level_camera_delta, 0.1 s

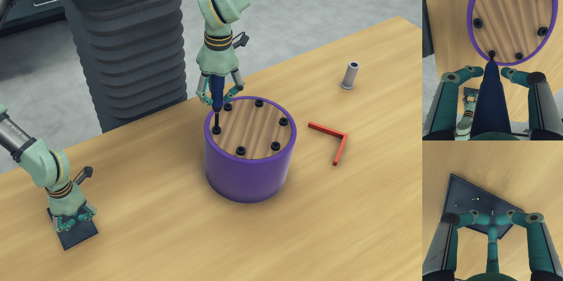R -364 946 527, 0 100 0, 51 0 -86, 11, tips 0 -14 132, 12 7 132, -12 7 132. L 16 645 699, -1 100 -1, 97 1 -24, 35, tips 0 26 146, 23 -14 146, -20 -12 145. Base. Camera 973, 0 76 65, 100 0 0

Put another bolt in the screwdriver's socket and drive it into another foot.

R500501499t500500500i499499500m500500500 L500514501499500501495t500496501i495502501m504502501 B500500500
